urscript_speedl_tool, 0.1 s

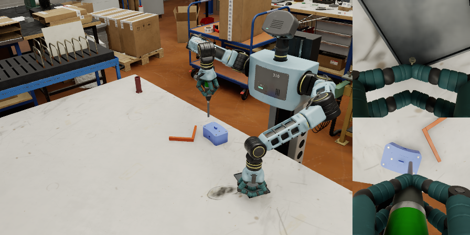R 114 666 1347, 3 100 2, -75 1 66, 0, tips 20 -4 125, 19 6 126, -19 9 128, -19 -15 130. L 249 914 900, -2 99 -12, 99 0 -17, 0, tips 19 5 108, 19 -5 107, -19 -6 108, -19 5 108. Base. Camera 929, -3 51 86, 100 6 0

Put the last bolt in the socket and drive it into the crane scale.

speedl(in_tool([0.000, 0.000, 0.000, 0.00, 0.00, 0.00]), a=5) # right
rq_move(255) # right
set_thumb([0.000, 0.000, 0.000]) # right
set_index([0.000, 0.000, 0.000]) # right
set_middle([0.000, 0.000, 0.000]) # right
set_ring([0.000, 0.000, 0.000]) # right
speedl(in_tool([0.000, 0.000, 0.000, 0.00, 0.00, 0.00]), a=5) # left
rq_move(255) # left
set_thumb([0.000, 0.000, 0.000]) # left
set_index([0.000, 0.000, 0.000]) # left
set_middle([0.000, 0.000, 0.000]) # left
set_ring([0.000, 0.000, 0.000]) # left
set_base([0.000, 0.000, 0.00])
